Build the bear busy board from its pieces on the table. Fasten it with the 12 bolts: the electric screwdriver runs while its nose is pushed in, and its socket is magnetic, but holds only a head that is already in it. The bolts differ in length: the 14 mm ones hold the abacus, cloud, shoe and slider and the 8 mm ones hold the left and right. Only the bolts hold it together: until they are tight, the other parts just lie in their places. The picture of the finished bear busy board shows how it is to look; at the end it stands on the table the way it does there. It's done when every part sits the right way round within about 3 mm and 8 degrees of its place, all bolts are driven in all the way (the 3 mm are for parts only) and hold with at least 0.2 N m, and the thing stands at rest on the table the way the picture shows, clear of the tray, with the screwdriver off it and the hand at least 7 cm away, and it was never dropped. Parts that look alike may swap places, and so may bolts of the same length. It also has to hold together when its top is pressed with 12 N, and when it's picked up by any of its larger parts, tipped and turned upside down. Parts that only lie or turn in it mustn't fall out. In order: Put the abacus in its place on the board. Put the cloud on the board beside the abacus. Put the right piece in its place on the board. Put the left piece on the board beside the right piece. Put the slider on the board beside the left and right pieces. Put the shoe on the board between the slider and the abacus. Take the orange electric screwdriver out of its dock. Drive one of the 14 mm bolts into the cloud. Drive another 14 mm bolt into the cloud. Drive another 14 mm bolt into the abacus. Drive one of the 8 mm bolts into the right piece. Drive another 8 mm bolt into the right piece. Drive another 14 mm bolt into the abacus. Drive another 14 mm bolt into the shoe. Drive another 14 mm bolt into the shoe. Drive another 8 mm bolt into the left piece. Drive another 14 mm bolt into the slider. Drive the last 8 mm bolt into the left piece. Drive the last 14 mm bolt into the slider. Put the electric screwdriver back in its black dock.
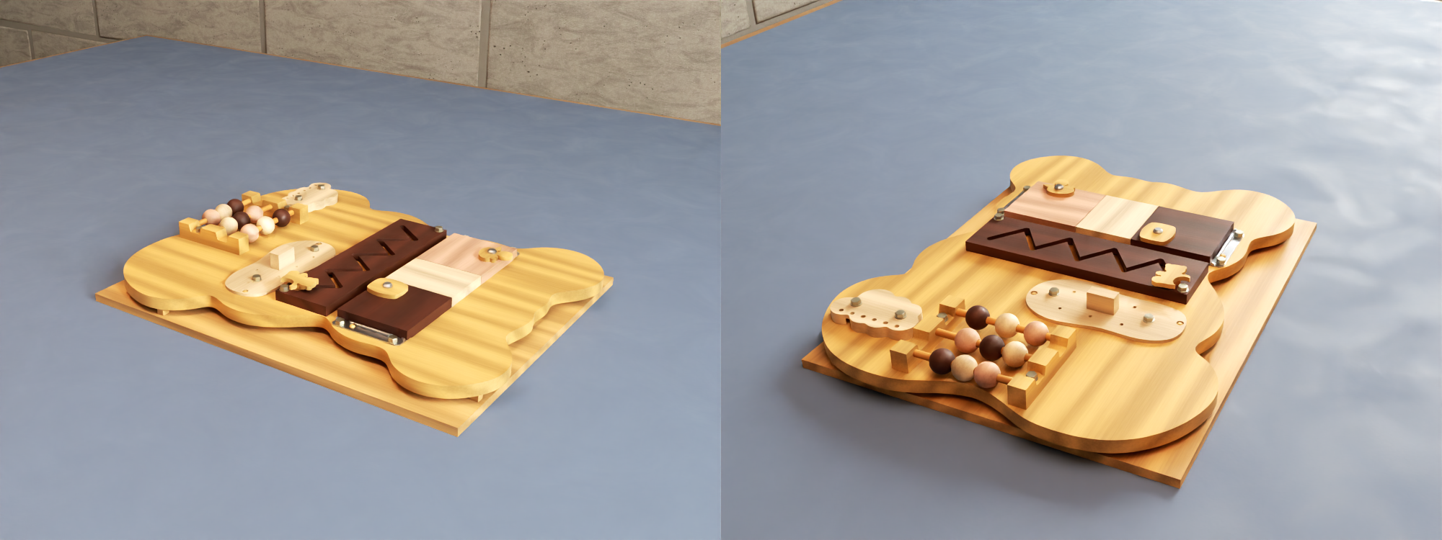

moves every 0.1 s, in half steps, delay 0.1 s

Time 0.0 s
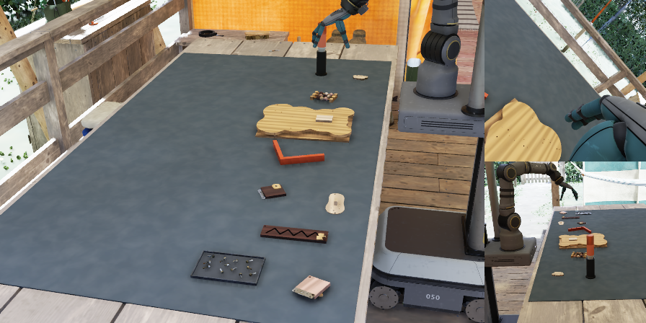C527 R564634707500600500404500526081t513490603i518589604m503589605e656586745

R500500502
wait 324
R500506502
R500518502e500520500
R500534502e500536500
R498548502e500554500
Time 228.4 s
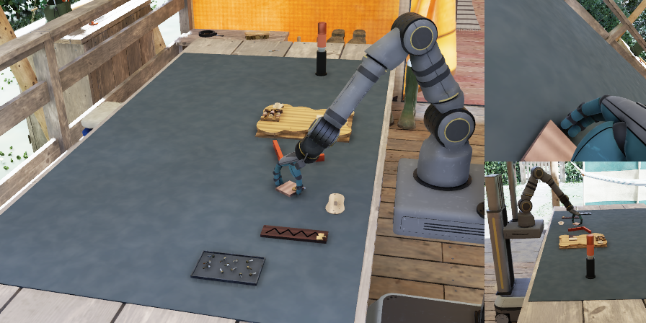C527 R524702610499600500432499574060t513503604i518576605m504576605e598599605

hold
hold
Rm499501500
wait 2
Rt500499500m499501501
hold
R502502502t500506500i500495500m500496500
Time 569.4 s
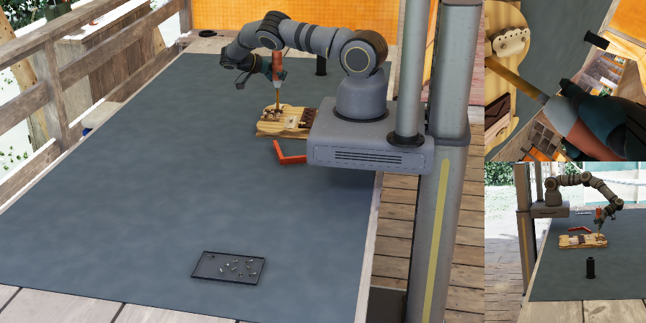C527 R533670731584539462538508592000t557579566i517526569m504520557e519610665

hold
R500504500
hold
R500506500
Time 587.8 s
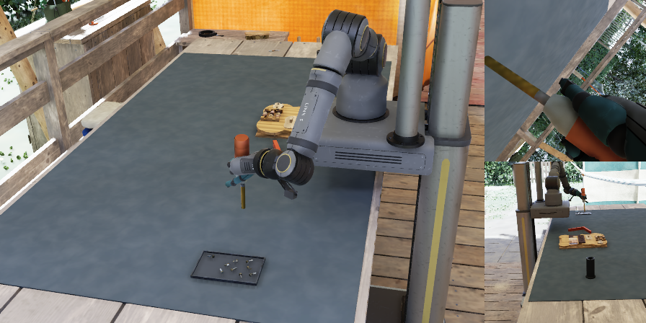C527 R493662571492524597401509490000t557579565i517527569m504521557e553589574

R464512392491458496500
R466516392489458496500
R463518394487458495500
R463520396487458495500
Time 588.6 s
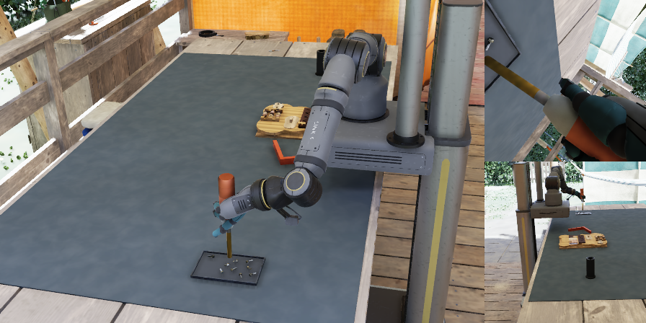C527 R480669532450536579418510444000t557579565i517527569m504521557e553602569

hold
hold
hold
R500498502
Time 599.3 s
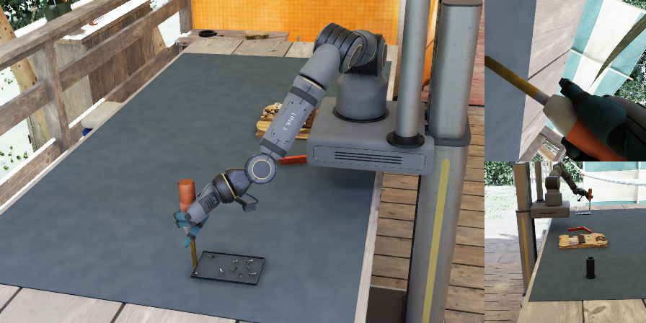C527 R457671527418543539459504409000t558579565i517526569m504521557e548595573

R503486531478538489500
R505490532478538489500
R508494530478540489500
R510498531478538489500
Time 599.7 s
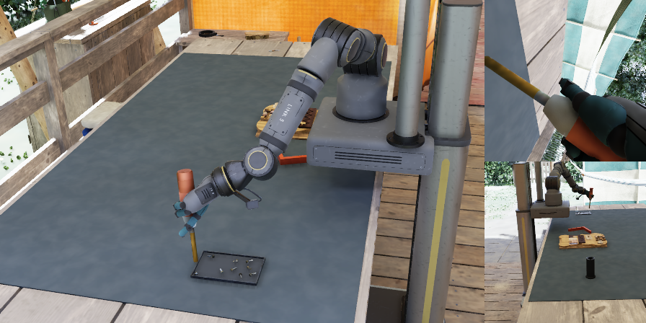C527 R458669533432554549439495421000t558579565i517526569m504521557e547593575

R512502529478538489500
R515506528478538489500
R515508528478540489500
R517510526478538489500
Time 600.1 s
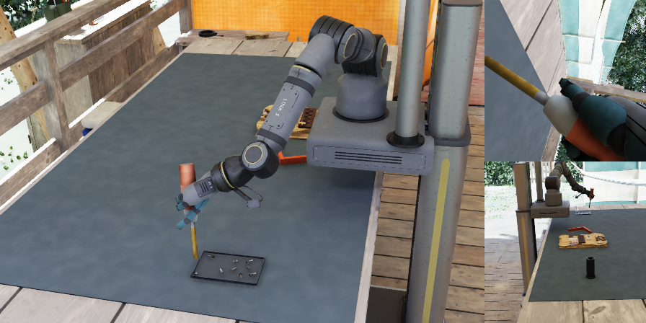C527 R461670538448565555422490439000t558579565i517526569m504521557e545592576

R519510525478538489500
R520510523476538489500
R522510521476538489500
R522512521476538489500
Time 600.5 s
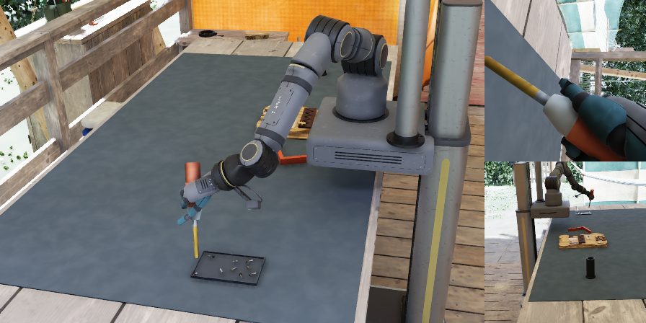C527 R465673542466576556409488461000t558579565i517526569m504521557e544592577

R522512519478538489500
R523514515478538487500
R524514513478538487500
R526514514478538487500
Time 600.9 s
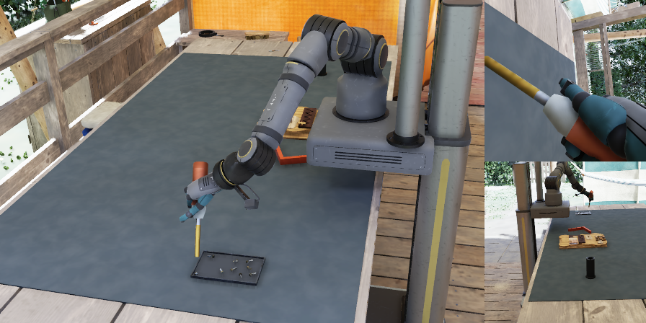C527 R470676545484585550402490485000t558579565i517526569m504521557e542591578

R526514512478538489500
R527514510476538489500
R527514506476538489500
R528514504478538489500
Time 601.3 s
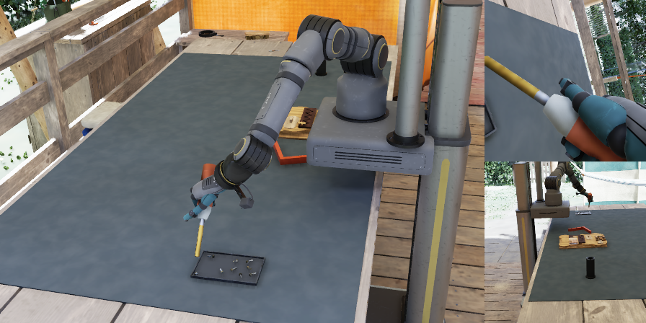C527 R475680547501592539401497510000t558579565i517526569m504521557e540591579

R528514502478538489500
R528514502478538489500
R529512500478538489500
R527514498478538489500
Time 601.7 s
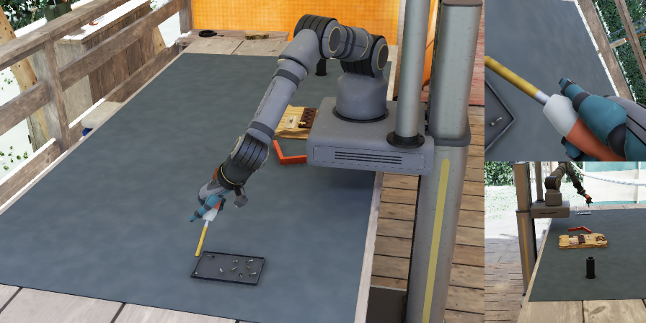C527 R481683546515596523406507533000t558579565i517526569m504521557e538591581

R528514494478538489500
R528514492477538491500
R527512489477538491500
R527512487477538491500
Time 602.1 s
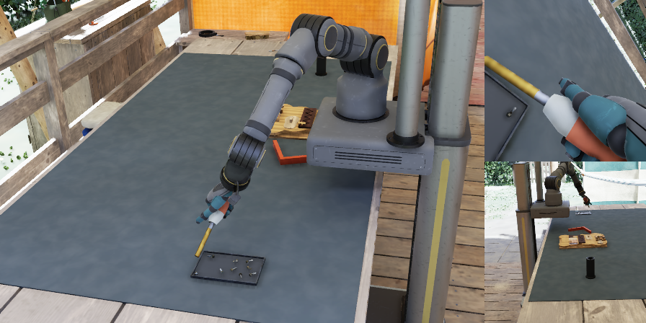C527 R486686544525597505417518553000t558579565i517526569m504521557e537591582

R526510485477538491500
R524512485475538491500
R522512482475538491500
R522514482477538491500
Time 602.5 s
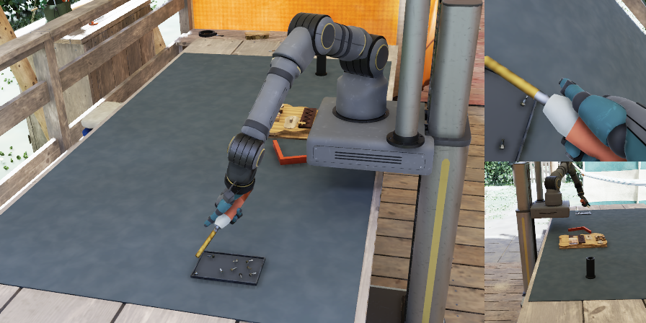C527 R491689541528595485433531568000t558579565i517526569m504521557e535590583

R521516480477538491500
R519520479477538491500
R515520477477538493500
R513520476477538493500
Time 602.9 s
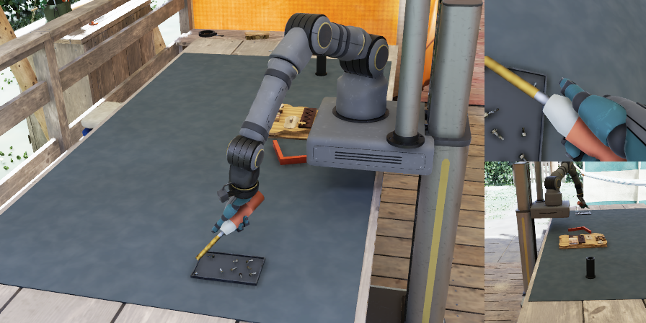C527 R495692536527589465453545576000t558579565i517526569m504521557e534591585

R513516476477536493500
R511510478479532493500
R505504487485522495500
hold
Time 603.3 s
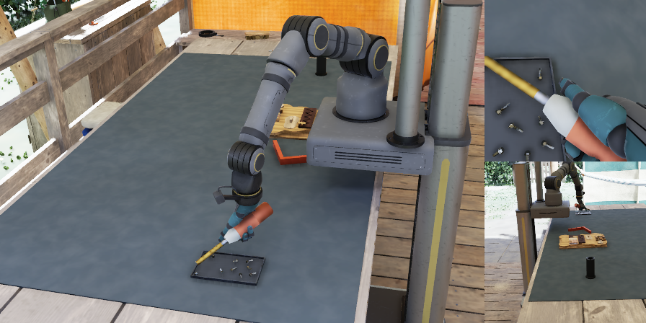C527 R497696531521582447473557578000t557579565i517526569m504521557e532592585

R500498502
hold
hold
R502496502502500502500
hold
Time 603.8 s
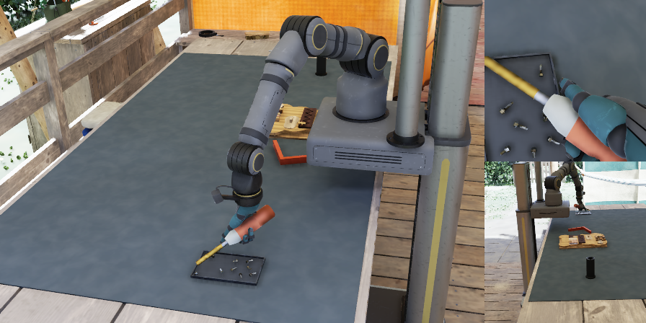C527 R497696530519580443477560577000t557579565i517526569m504521557e532592586

hold
hold
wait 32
R500502500
R503514497500500498500
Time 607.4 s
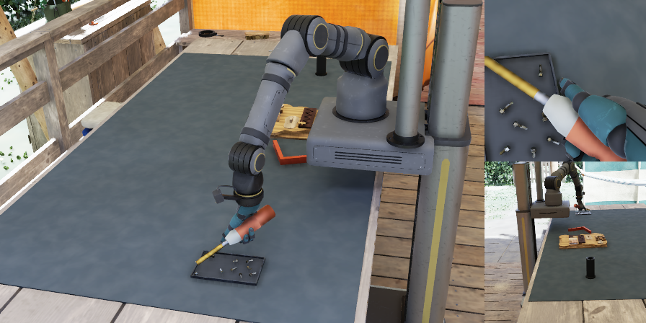C527 R497696530519580444477559577000t557579565i517526569m504521557e532592586

R504524493
R503524495
R500514498
R500506502502500500500
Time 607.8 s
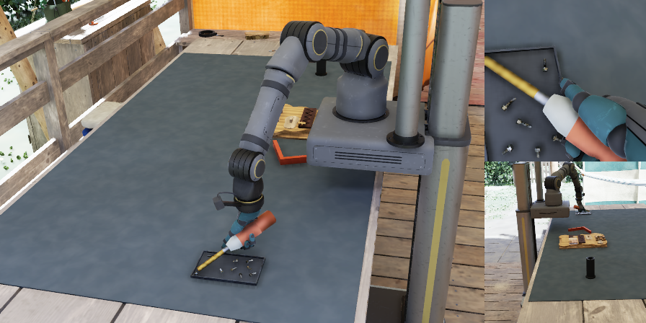C527 R498700528520580444478560577000t557579565i517526569m504521557e531595584

hold
hold
hold
hold
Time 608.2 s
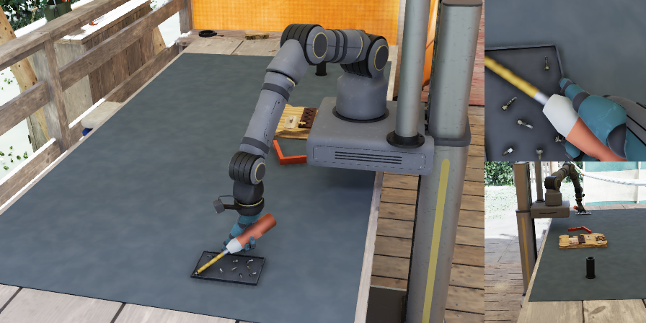C527 R498701528519581444477559578000t558579565i517526569m504521557e532596584

hold
hold
hold
hold
hold
R500498502500500498500
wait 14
R498496500
R496496499
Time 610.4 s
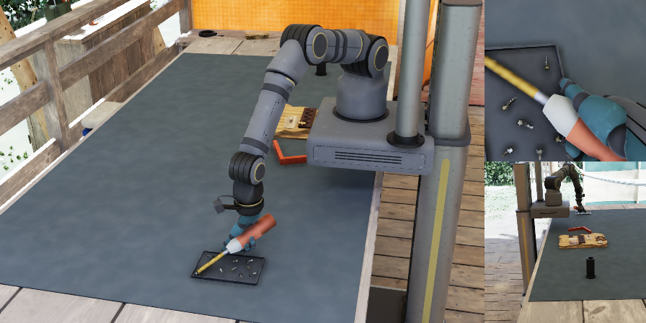C527 R498701528520581444478559577000t558579565i517526569m504521557e531596584

R496496499
R496498499
R496496499
R496498501502498500500
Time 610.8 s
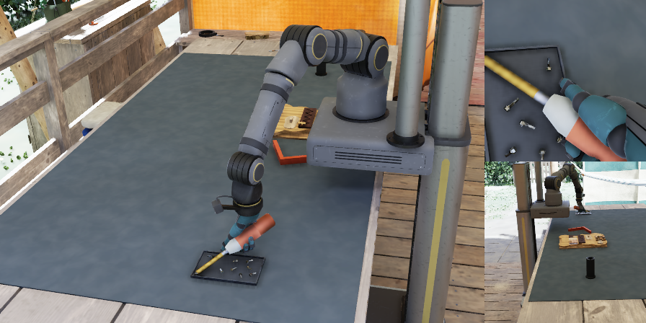C527 R497701528520581444478559577000t558579565i517526569m504521557e531597584

R495498503507496504500
R497500505513494507500
R497500505518492510500
R497500505522490511500
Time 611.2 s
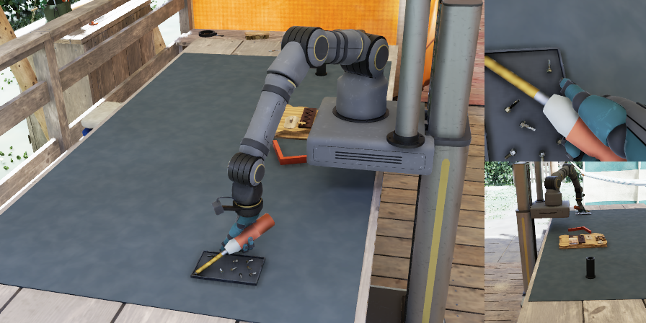C527 R497701528519583447475556579000t557579565i517526569m504521557e532598582

R496502507524490511500
R496502507524488511500
R496500507524488511500
R496500507524488511500
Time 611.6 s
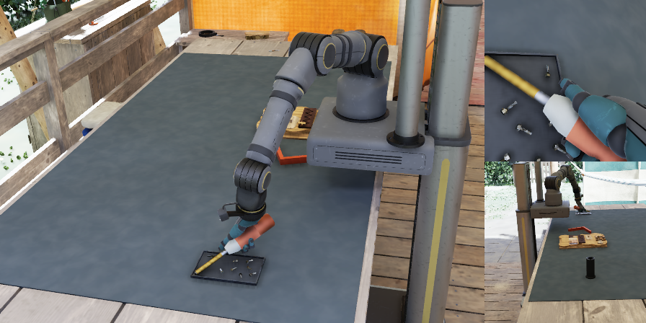C527 R496702530516591460467543584000t557579565i517526569m504521557e536601578

R496500507524488513500
R496502507524488513500
R496500507524488513500
R496500507524488511500
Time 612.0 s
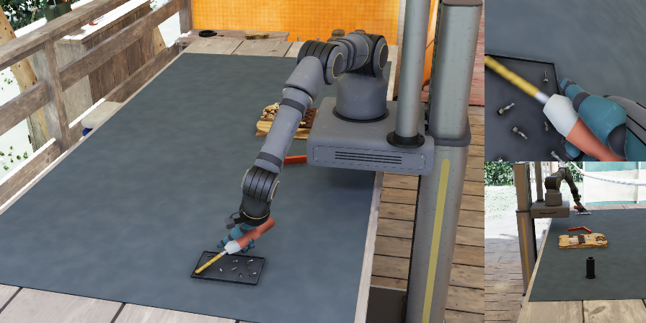C527 R496703531511596475458527587000t557579565i517526569m504521557e540605574

R494498507524488511500
R494498507524488511500
R494498507524488513500
R495498505522488511500
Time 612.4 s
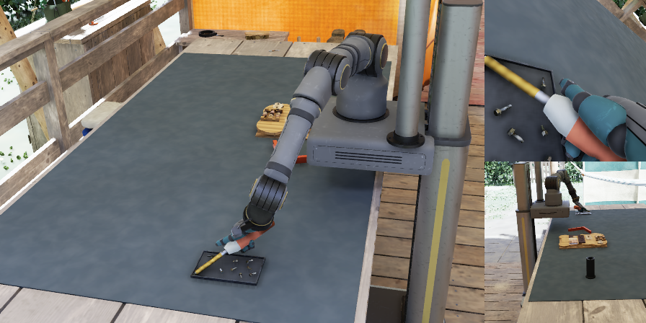C527 R495703533505599490451511586000t557579565i517526569m504521557e543610572

R499498506515492507500
R499498504507496504500
hold
hold
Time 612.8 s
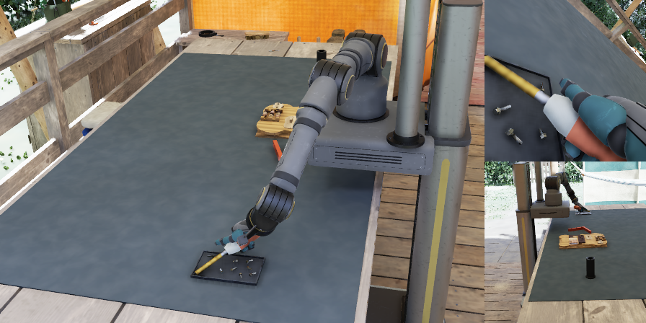C527 R494703534499600500446499584000t557579565i517526569m504521557e545614570

hold
hold
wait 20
R499496504
R501494506
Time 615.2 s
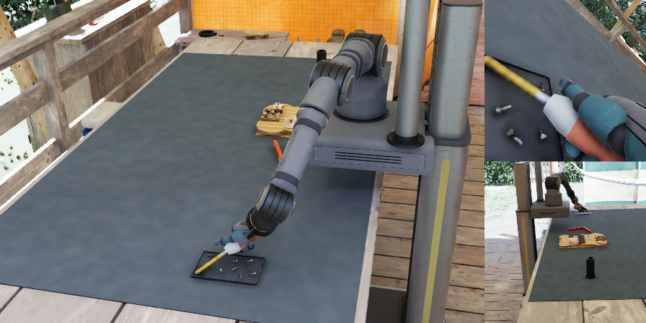C527 R494703534499600501446499584000t557579565i517526569m504521557e545615570

R503494507
R505492507
R507486508
R507472506
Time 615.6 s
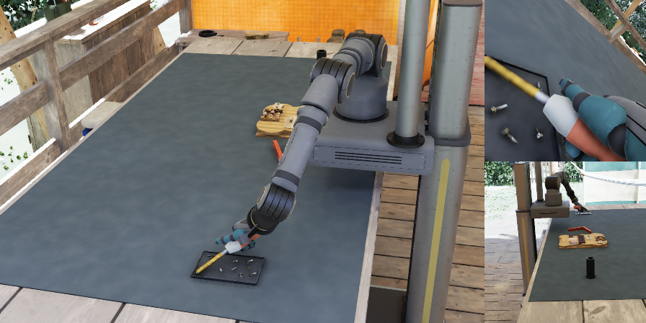C527 R495703535499600501446499584000t557579565i517526569m504521557e546613570

R502444500
R497430495
R497444497
hold
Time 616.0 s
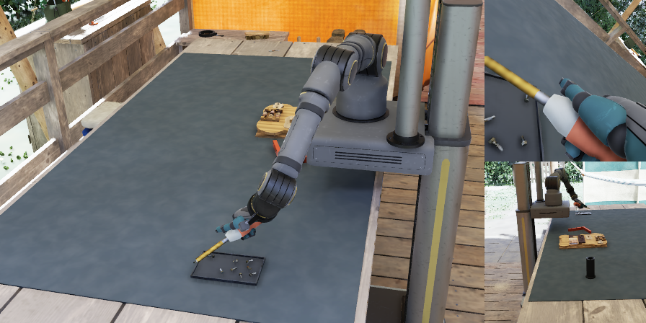C527 R495694534499600500446499584000t557579565i517526569m504521557e547606571

hold
hold
hold
hold
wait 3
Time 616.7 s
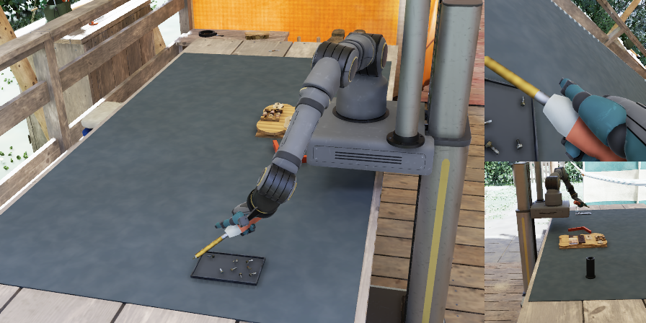C527 R495692534499600501446499584000t557579565i517526569m504521557e547604571

hold
hold
hold
hold
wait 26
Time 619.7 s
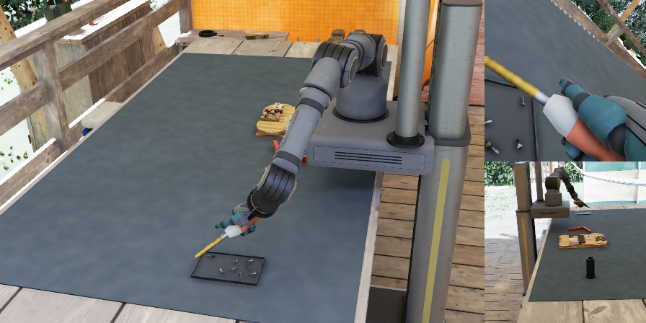C527 R495692534499600501446499584000t557579565i517526569m504521557e547604571

hold
hold
hold
hold
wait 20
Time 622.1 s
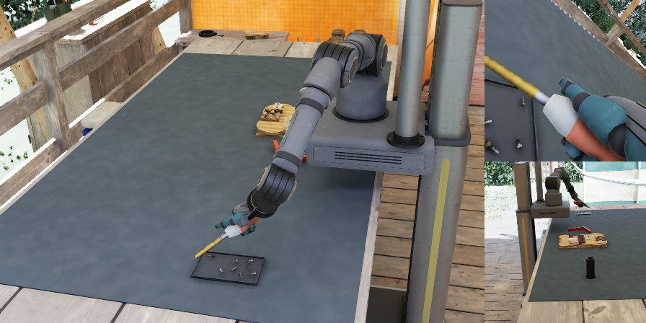C527 R495692534499600501446499584000t557579565i517526569m504521557e547604571

hold
hold
hold
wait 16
R505486515497504495500
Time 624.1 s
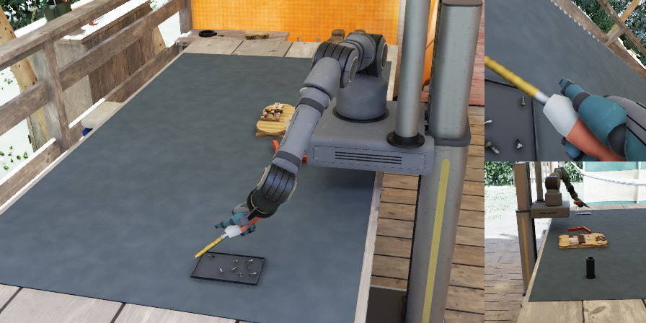C527 R495692534499600501446499584000t557579565i517526569m504521557e547604571

R516464542492510482500e484432529
R526442569488516471500
R531426586485520466500
R530420590485520464500
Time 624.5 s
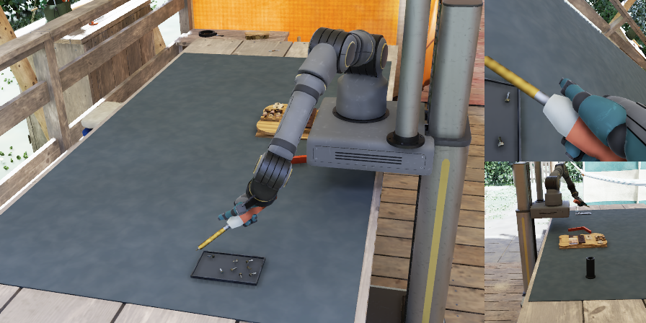C527 R498687540508600496451507587000t557579565i517526569m504521557e545594575

R529418592488520463500
R528422596488518461500
R528428600488518461500
R527434602488516459500
